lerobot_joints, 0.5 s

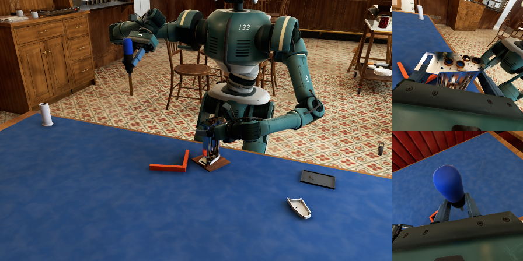R joints 78 67 -57 139 55 -94 70, 447 -264 360, 76 -11 -64, -13 -99 1, 34. L joints 38 29 -45 80 -65 87 -85, 406 47 137, -44 -83 -34, -89 46 1, 100. Torso joints 400. Base. Camera 1423 456 670, -81 -37 -44, -42 91 1
{"right_j1.pos": 77.6, "right_j2.pos": 67.1, "right_j3.pos": -56.7, "right_j4.pos": 138.7, "right_j5.pos": 54.8, "right_j6.pos": -94.4, "right_j7.pos": 69.7, "right_grip.pos": 31, "left_j1.pos": 38.4, "left_j2.pos": 28.9, "left_j3.pos": -44.9, "left_j4.pos": 80.1, "left_j5.pos": -65.1, "left_j6.pos": 87.1, "left_j7.pos": -85.5, "left_grip.pos": 91, "t1.pos": 399.9, "forward.pos": 0.0, "left.pos": 0.0, "turn_left.pos": 0.0}

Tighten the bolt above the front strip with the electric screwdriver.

{"right_j1.pos": 79.2, "right_j2.pos": 49.0, "right_j3.pos": -59.8, "right_j4.pos": 138.3, "right_j5.pos": 53.3, "right_j6.pos": -94.7, "right_j7.pos": 67.6, "right_grip.pos": 0, "left_j1.pos": 38.1, "left_j2.pos": 28.7, "left_j3.pos": -45.1, "left_j4.pos": 79.5, "left_j5.pos": -65.3, "left_j6.pos": 87.0, "left_j7.pos": -86.3, "left_grip.pos": 91, "t1.pos": 405.3, "forward.pos": 0.1, "left.pos": -0.1, "turn_left.pos": 0.0}
